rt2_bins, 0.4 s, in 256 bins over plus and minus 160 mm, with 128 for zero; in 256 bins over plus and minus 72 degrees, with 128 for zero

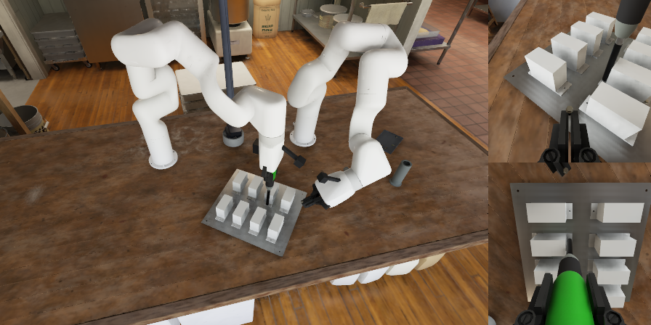R 408 51 954, 3 5 -100, 79 -61 -1, 34. L 479 177 846, 0 -87 -50, -100 0 0, 2. Camera 989 -172 1624, -68 16 -71, 22 98 0

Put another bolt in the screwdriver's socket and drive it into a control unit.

0 128 128 142 128 128 128 255 128 128 128 128 128 128 255
